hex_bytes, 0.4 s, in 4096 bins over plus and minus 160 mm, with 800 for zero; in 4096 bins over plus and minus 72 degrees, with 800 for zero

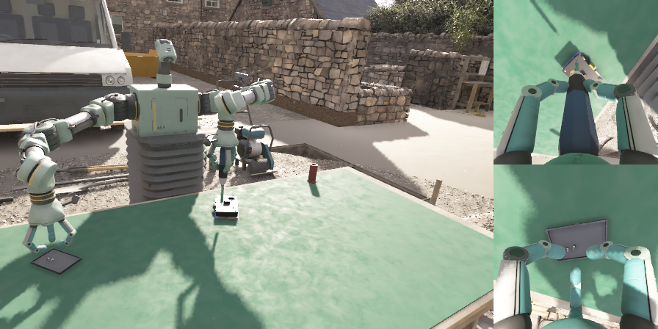R -528 597 808, 3 100 1, 51 -1 -86, 36, tips 0 -26 133, 22 13 132, -23 13 133. L -54 440 1120, 0 100 0, -98 0 18, 26, tips 0 22 144, 15 -11 144, -20 -9 145. Base. Camera 650, 2 35 94, 100 -7 0

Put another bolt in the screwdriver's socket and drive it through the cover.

7EB8088098067F7854BF4800800800800800800800800800800800800800800800ECE800800800800800800800800800800800800
